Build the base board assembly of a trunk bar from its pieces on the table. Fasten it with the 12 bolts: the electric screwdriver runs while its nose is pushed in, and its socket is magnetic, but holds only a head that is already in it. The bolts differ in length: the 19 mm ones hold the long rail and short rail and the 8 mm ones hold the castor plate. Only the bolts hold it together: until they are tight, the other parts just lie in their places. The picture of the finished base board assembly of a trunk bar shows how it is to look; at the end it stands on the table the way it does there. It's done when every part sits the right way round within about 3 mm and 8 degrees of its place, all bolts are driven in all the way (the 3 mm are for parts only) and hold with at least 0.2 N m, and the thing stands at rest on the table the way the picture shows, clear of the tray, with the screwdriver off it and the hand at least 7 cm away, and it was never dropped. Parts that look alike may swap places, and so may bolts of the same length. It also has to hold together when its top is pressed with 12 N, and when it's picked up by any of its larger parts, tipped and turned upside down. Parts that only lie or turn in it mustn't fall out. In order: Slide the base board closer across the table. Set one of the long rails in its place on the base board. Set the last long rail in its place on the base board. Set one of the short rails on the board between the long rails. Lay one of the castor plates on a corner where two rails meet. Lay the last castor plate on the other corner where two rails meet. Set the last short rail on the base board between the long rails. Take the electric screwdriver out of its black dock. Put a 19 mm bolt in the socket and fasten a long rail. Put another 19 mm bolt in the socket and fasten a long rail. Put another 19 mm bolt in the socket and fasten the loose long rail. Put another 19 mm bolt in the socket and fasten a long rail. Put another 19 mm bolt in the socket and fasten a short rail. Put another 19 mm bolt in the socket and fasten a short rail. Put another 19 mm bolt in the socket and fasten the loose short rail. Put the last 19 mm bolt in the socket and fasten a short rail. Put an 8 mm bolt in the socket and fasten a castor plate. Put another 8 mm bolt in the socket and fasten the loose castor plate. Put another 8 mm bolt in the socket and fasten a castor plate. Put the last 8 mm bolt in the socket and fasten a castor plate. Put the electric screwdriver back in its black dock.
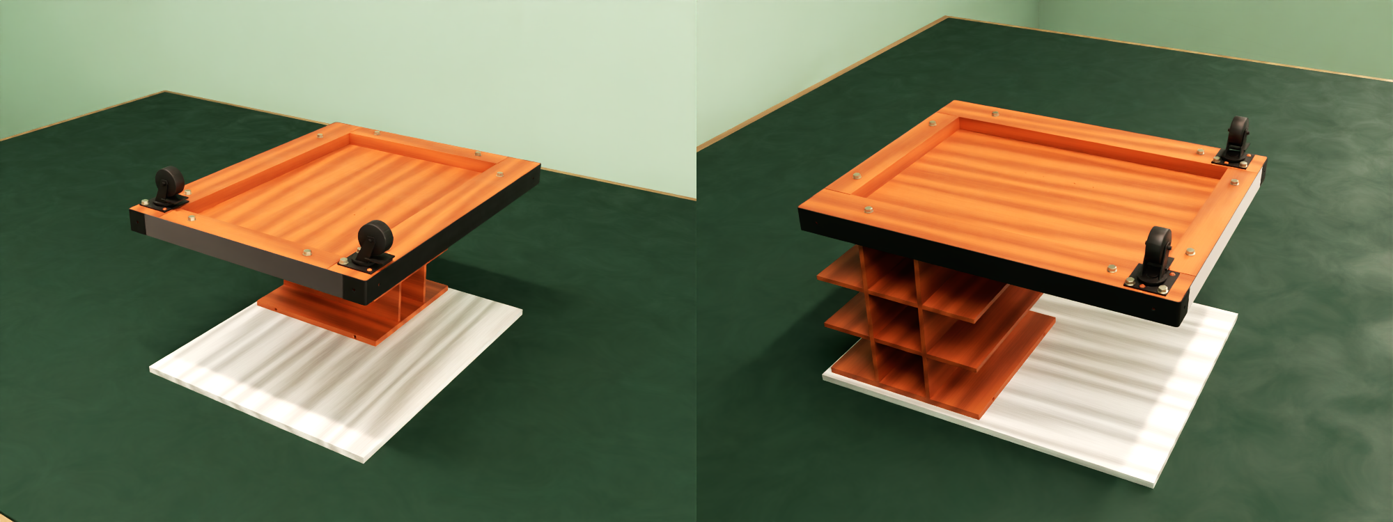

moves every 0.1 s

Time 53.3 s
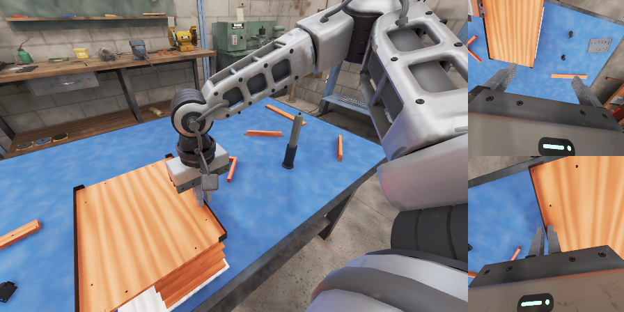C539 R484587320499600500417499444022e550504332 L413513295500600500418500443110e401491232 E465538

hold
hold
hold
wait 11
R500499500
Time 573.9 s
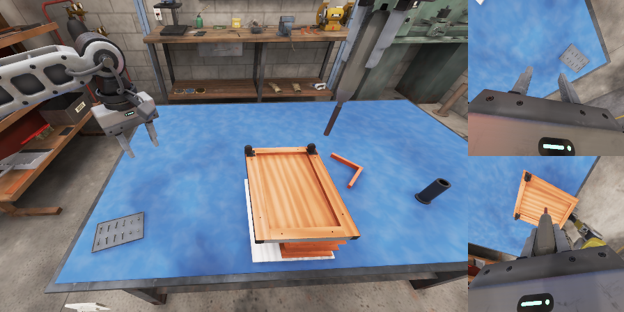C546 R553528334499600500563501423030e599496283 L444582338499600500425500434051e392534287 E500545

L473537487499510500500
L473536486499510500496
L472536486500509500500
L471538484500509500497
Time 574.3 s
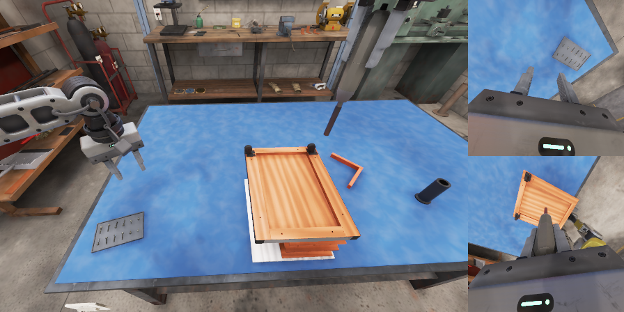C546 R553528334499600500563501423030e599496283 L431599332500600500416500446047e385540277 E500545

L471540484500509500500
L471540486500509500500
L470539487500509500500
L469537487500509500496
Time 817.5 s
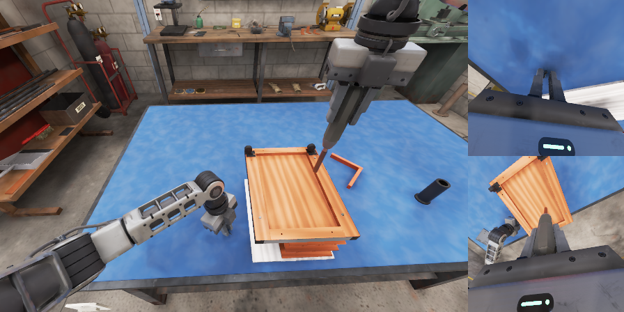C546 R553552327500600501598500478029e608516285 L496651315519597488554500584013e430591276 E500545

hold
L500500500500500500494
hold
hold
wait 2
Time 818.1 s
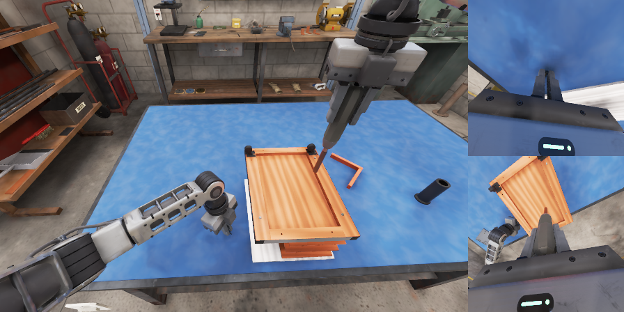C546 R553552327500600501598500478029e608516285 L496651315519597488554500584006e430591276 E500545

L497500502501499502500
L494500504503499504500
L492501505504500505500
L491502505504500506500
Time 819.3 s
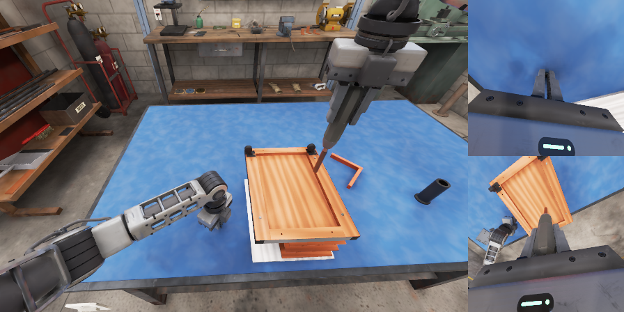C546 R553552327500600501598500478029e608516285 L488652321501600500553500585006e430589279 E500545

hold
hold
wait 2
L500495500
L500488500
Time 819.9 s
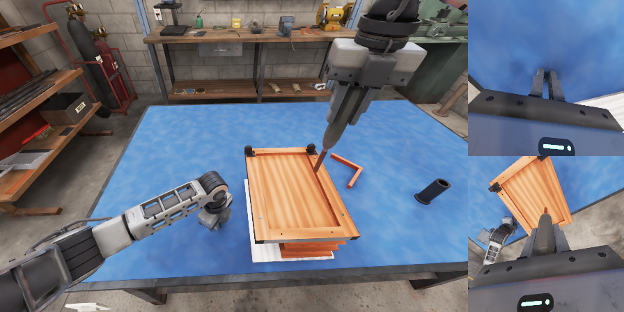C546 R553552327500600500598500478029e608516285 L488651321500600500553500585012e430589279 E500545

L500483499
L502481498
L503482497
L503485497
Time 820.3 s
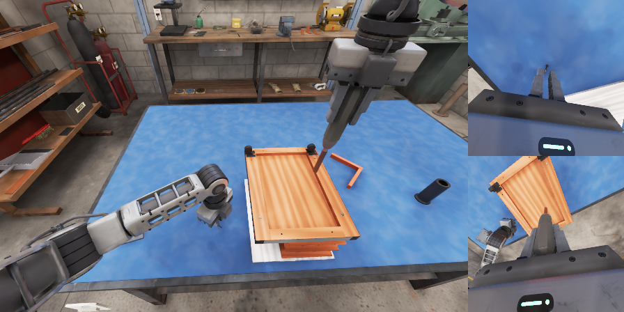C546 R553552327500600500598500478029e608516285 L488645320500600500553500585012e429588280 E500545

L502491498
hold
hold
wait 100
L500501500
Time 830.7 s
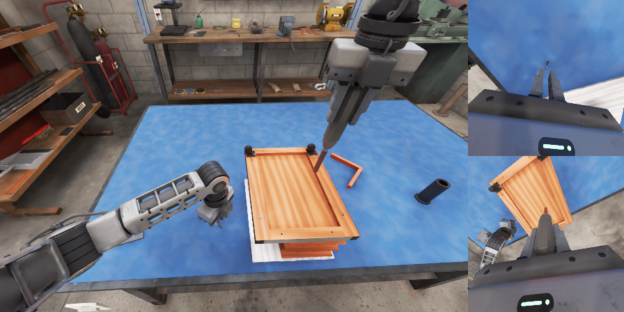C546 R553552327500600500598500478029e608516285 L489641320500600500553500585012e429588280 E500545

L501506500500502500500
L501512500500503499500
L502515500500503499500
L501515500500503500500
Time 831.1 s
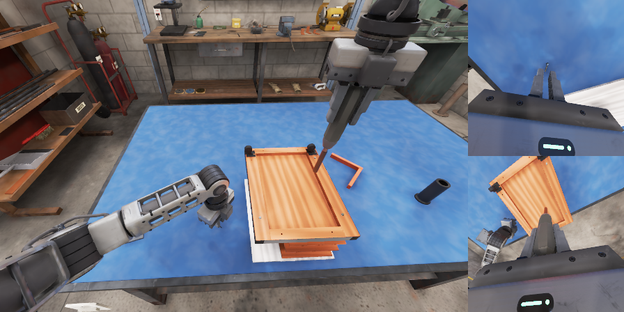C546 R553552327500600501598500478029e608516285 L489645320501600500556500583012e429588280 E500545

L502513500
L501511500
L500509500
L499508501
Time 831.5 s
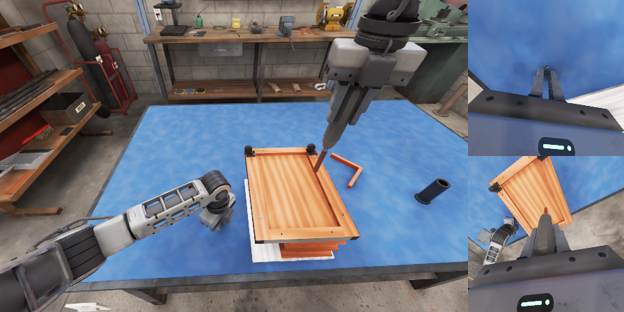C546 R553552327500600501598500478029e608516285 L490651320500600500557500582012e430589279 E500545

L500506501
L501505500
hold
hold
hold
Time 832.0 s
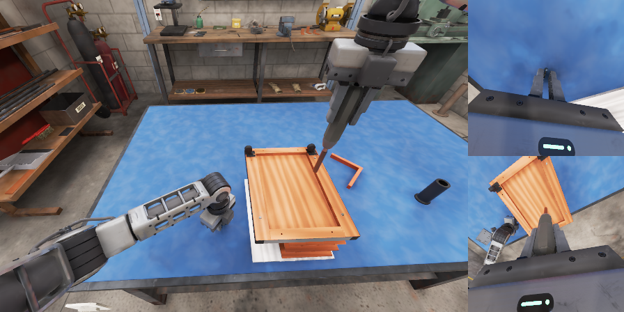C546 R553552327500600501598500478029e608516285 L490652320500600500557500582012e431589279 E500545

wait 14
L500503499500501500496
hold
hold
L501503500500500499497
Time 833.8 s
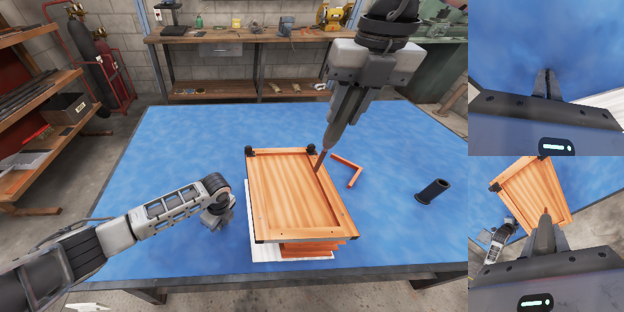C546 R553552327500600501598500478029e608516285 L490652320500600500558500581005e431589279 E500545

hold
hold
hold
hold
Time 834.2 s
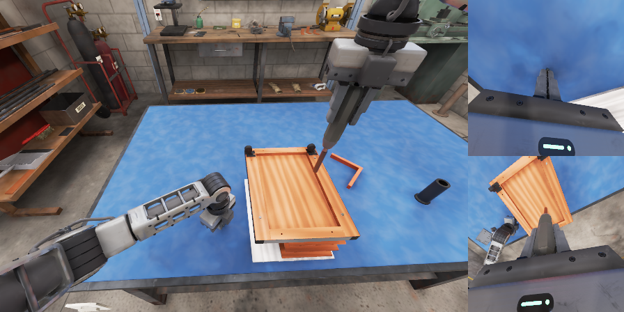C546 R553552327500600501598500478029e608516285 L490652320500600500558500581002e431589279 E500545

hold
hold
hold
L500503499
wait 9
L500502499
L500496499500499500500
L500488499500497499500
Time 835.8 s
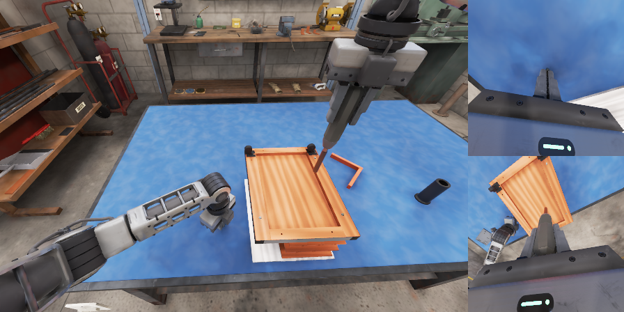C546 R553552327500600500598500478029e608516284 L490652320500600500558500582002e431589279 E500545

L500478499499490496500
L500475499499482493500
L500481500498473490500
L501489501496468487500
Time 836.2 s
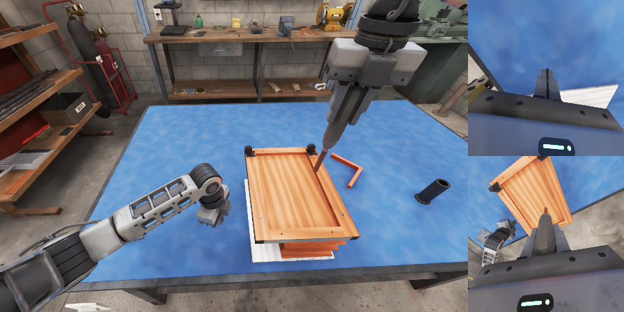C546 R553552327500600500598500478029e608516285 L490642320512599500529496596002e427590276 E500545

L501495501494466486500
L501498501492465486500
L502499501491465486500
L502499501489466486500
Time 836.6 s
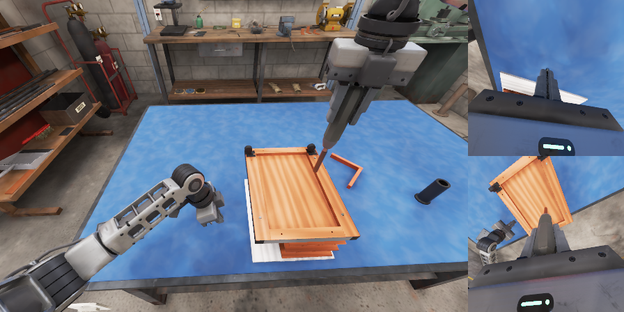C546 R553552327500600500598500478029e608516285 L491641320531595500484505599002e424594268 E500545

L501498501487467486500
L501497501486468486500
L501497501484469487500
L501498501482469487500
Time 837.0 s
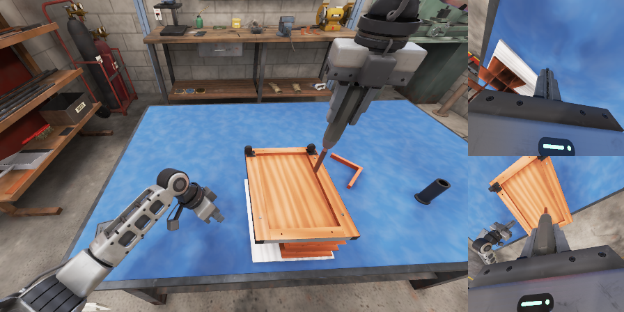C546 R553552327500600500598500478029e608516285 L491640321551586499441536573002e425598261 E500545

R492499499 L501498501481470486500
R481500498 L500497500480471486500
R467499496 L499497500478472486500
R456499495 L500497500476474486500
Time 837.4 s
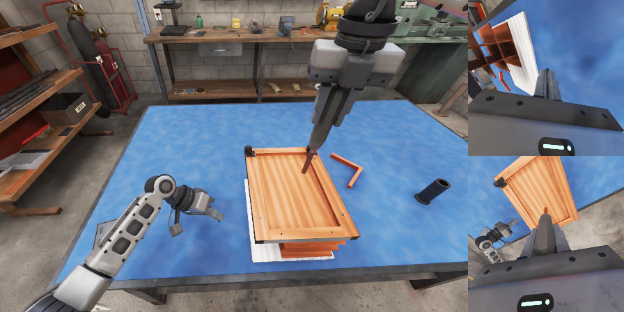C546 R543552326500600500598500478029e604515288 L491639321568573500430565527002e428601254 E500545

R450499495 L500497500475475486500
R449501496 L499497501474476486500
R449502496e462492519 L499497501472478486500
R449502495 L500497500471479486500
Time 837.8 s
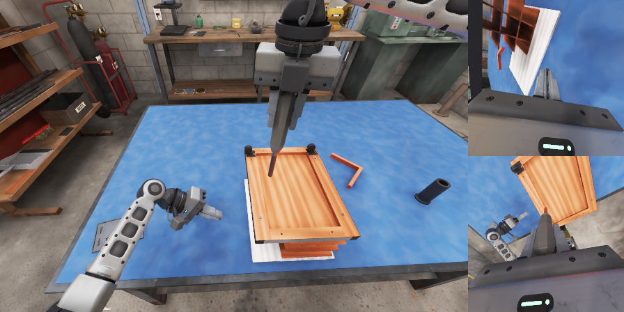C546 R521553324500600500598500478029e589512298 L491637321582557499444579475002e432603251 E500545

R449502494 L500497500470481486500
R449503494 L499496500470482486500
R449505495 L499496501469484487500
R451510495 L499497500467486487500
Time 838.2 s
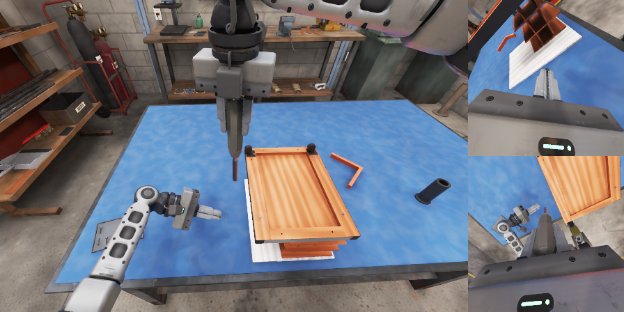C546 R499555322500600500598500478029e571511304 L491636321592540499471565429002e436604250 E500545

R460521497 L499496501467487486500
R471533499 L500496500467489486500
R484543499 L500496500466491486500
R494548498e496520504 L500496500466493487500
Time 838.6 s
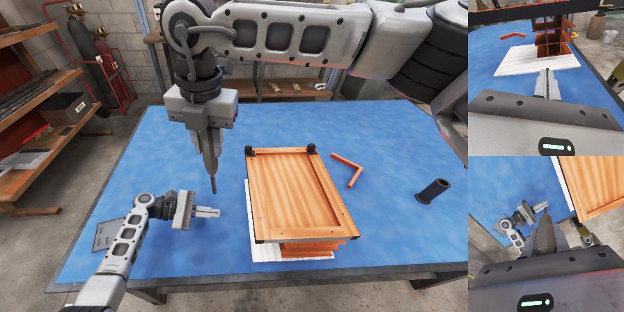C546 R488568321500600500598500478029e559517307 L490634322598522499492531405002e439603252 E500545

R499545498 L499497500472495489500e508497507
R500537499 L499498501480497492500
R500527499 L501499500490499496500
R501518499 L500500500497500499500
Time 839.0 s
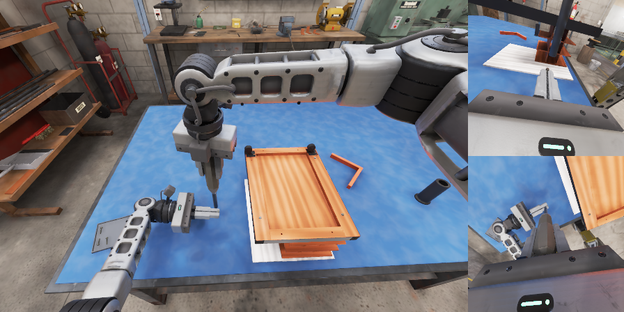C546 R488585321500600500598500478029e559524308 L490634322600510499499501400002e441603255 E500545

R501507500 L500500500
hold
R500499500
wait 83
R500500500
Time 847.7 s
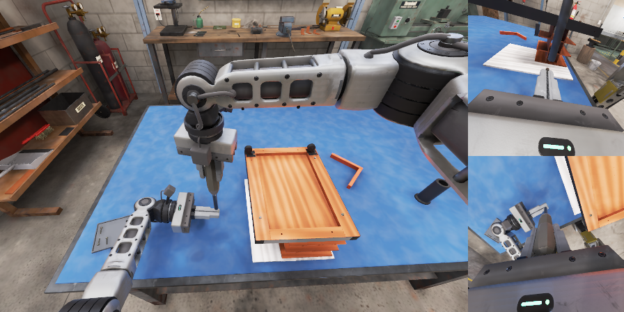C546 R488587321500600500598500478029e559526308 L490634322600510499499501400002e441603255 E500545

R501503500
R503507501
R503508501
R502506501499500500500
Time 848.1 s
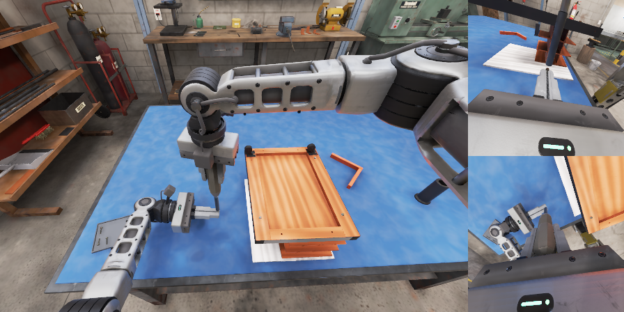C546 R489590321500600500598500478029e560527308 L490634322600510499499501400002e441603255 E500545

hold
hold
hold
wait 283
R501501500
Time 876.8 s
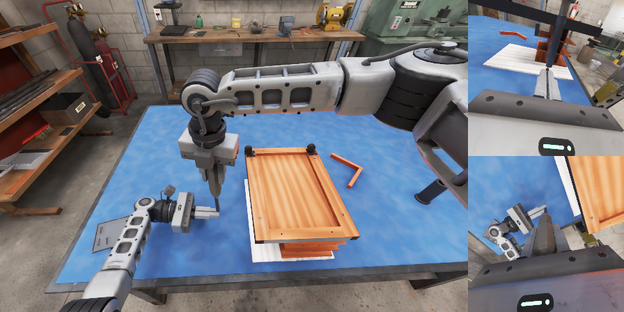C546 R489590321500600500598500478029e560527308 L490634322600510499499501400002e441603255 E500545

R501504500501500500500
R501506499
R501506499
R501506499 L500499500
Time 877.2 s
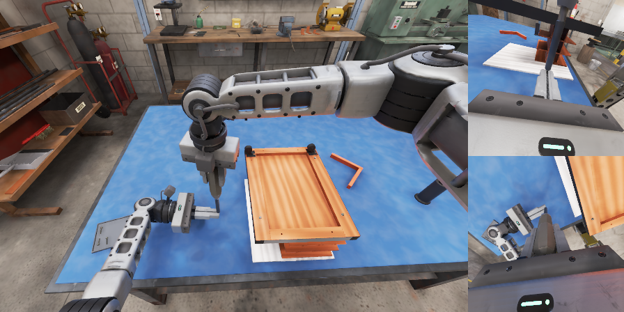C546 R489592321500600500598500478029e560528308 L490634322599510499499500400002e441603255 E500545

R501507500 L500497500500500499500
R501507500
R501507500 L500497500500500499504
hold
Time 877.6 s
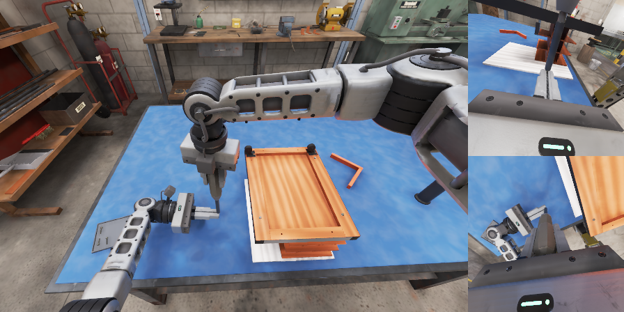C546 R489594321499600500598501478029e560529308 L490634322599511499499500400002e441603255 E500545

hold
R500501500
R499497501
R499497501
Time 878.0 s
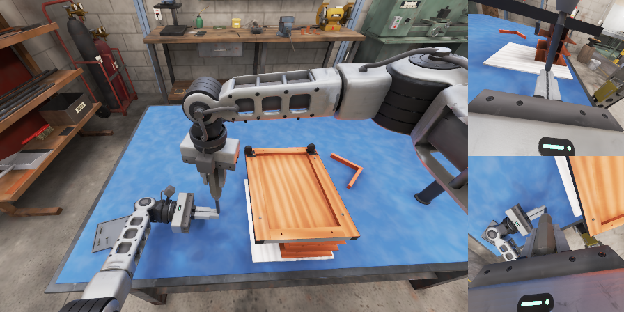C546 R489593321500600500598500478029e560529308 L490634322599510499499500400002e441603255 E500545

R500499500
hold
hold
hold
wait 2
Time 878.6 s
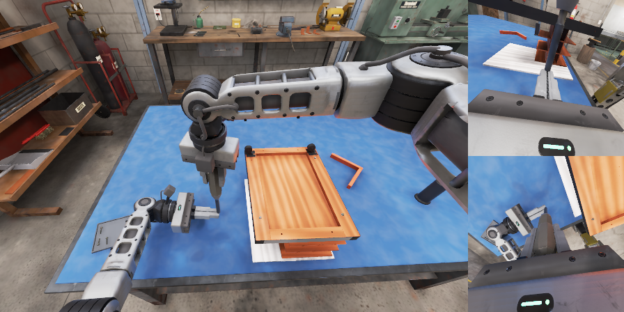C546 R489593321500600500598500478029e560529308 L490634322599510499499500400001e441603255 E500545

hold
hold
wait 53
R500501501
hold
